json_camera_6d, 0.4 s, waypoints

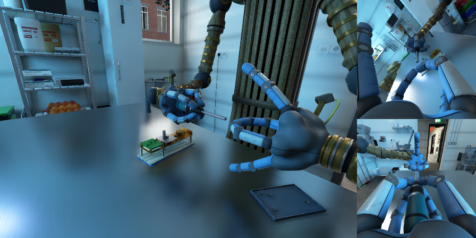R 60 -32 547, 60 27 -76, -58 80 -18, 24, tips 0 -21 178, 21 0 178, -1 23 178, -23 -1 178. L 153 8 427, -59 -26 77, 81 -18 56, 0, tips 0 9 163, 135 0 167, 0 -10 163, -134 0 167. Base. Camera 345, 1 -95 -32
{"right": {"position": [0.060, -0.032, 0.547], "rotation": [-0.555, -0.544, -0.629, -0.580, 0.795, -0.176], "gripper": 0.024, "thumb": [0.000, -0.021, 0.178], "index": [0.021, 0.000, 0.178], "middle": [-0.001, 0.023, 0.178], "ring": [-0.023, -0.001, 0.178]}, "left": {"position": [0.153, 0.008, 0.427], "rotation": [0.009, -0.950, -0.312, 0.807, -0.177, 0.563], "gripper": 0.000, "thumb": [0.000, 0.009, 0.163], "index": [0.135, 0.000, 0.167], "middle": [0.000, -0.010, 0.163], "ring": [-0.134, 0.000, 0.167]}, "base": [0.000, 0.000, 0.000]}

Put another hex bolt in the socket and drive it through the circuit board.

{"right": {"position": [0.060, -0.032, 0.547], "rotation": [-0.554, -0.544, -0.630, -0.582, 0.795, -0.174], "gripper": 0.009, "thumb": [0.002, 0.007, 0.160], "index": [-0.018, 0.000, 0.149], "middle": [0.000, -0.016, 0.149], "ring": [0.016, 0.000, 0.149]}, "left": {"position": [0.146, 0.006, 0.436], "rotation": [0.009, -0.950, -0.311, 0.807, -0.177, 0.563], "gripper": 0.000, "thumb": [0.000, 0.001, 0.156], "index": [0.130, 0.000, 0.170], "middle": [0.000, 0.004, 0.153], "ring": [-0.130, 0.000, 0.169]}, "base": [0.000, 0.000, 0.000]}
